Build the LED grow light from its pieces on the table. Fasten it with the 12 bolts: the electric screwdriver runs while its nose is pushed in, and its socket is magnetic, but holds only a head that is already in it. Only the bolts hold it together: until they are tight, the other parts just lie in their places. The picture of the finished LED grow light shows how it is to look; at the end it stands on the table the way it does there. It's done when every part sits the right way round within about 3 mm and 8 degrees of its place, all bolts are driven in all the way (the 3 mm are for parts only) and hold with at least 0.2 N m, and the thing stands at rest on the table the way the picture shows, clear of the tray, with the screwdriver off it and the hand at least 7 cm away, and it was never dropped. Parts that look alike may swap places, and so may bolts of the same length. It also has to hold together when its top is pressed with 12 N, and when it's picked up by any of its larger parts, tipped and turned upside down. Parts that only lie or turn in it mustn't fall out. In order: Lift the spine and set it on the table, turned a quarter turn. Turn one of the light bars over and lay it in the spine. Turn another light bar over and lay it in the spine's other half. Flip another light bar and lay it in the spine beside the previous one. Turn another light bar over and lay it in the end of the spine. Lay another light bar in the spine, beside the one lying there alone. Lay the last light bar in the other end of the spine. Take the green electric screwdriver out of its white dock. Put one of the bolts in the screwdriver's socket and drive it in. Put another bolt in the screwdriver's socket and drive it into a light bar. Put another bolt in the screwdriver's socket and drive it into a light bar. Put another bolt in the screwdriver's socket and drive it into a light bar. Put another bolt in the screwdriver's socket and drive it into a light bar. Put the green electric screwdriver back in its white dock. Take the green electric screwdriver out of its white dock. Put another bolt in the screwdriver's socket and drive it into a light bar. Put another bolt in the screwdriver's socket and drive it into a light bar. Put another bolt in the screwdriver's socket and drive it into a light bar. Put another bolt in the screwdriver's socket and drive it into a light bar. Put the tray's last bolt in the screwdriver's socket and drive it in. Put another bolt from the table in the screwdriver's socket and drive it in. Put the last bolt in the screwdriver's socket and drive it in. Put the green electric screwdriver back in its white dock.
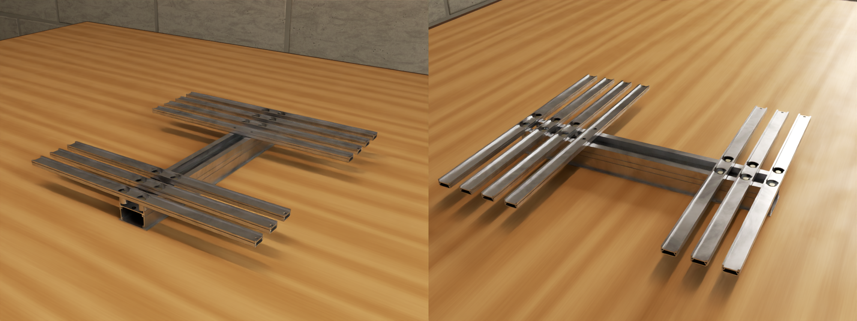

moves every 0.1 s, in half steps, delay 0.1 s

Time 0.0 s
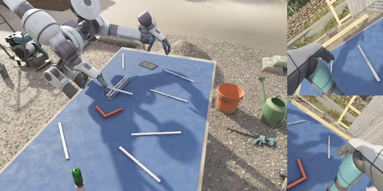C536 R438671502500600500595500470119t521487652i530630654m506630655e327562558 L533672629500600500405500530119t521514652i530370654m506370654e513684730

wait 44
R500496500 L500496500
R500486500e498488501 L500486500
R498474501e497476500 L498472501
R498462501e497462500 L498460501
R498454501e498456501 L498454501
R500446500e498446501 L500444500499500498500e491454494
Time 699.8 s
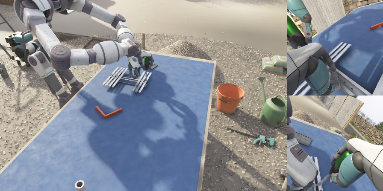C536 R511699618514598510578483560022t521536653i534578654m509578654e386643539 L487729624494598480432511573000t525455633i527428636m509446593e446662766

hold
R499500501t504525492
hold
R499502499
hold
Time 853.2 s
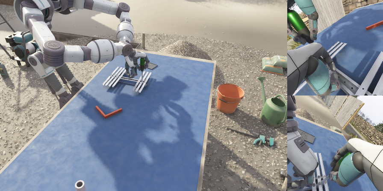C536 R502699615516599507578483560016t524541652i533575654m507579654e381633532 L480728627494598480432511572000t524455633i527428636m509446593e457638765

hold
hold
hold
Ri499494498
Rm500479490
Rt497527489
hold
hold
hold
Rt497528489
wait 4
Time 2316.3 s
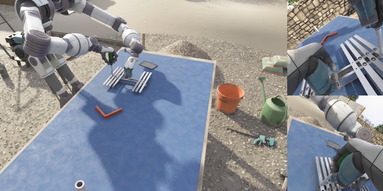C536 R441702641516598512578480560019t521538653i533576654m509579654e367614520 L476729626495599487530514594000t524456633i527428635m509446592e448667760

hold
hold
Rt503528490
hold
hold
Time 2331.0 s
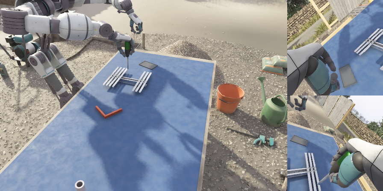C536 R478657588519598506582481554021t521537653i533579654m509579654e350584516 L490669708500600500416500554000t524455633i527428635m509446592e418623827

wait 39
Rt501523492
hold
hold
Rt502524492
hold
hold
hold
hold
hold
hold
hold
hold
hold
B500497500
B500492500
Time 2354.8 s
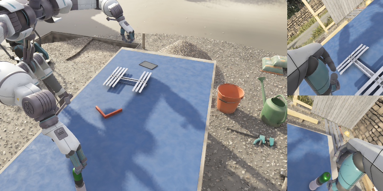C536 R440672383500600499571499429062t522517653i534599655m509599654e326601463 L474669659500600500416500554000t524455633i527428635m509446592e403624778

hold
hold
hold
hold
hold
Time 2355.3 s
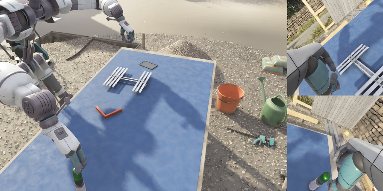C536 R440672382500600499571499429062t522517653i534599655m509599654e326601463 L474669659500600500416500554000t524455633i527428635m509446592e403624778

done
